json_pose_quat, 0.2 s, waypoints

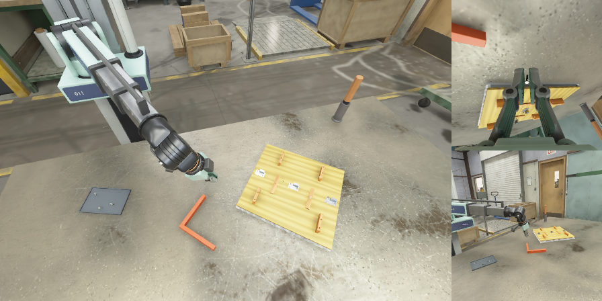R 656 393 71, -12 41 -90, -93 28 25, 6. Base. Camera 1030 342 670, -61 16 -77, 26 96 -1
{"arm": {"position": [0.656, 0.393, 0.071], "rotation": [0.074, -0.564, 0.796, 0.208], "gripper": 0.006}, "base": [0.000, 0.000, 0.000]}

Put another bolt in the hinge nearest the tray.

{"arm": {"position": [0.664, 0.474, 0.073], "rotation": [0.081, -0.786, 0.603, 0.106], "gripper": 0.004}}
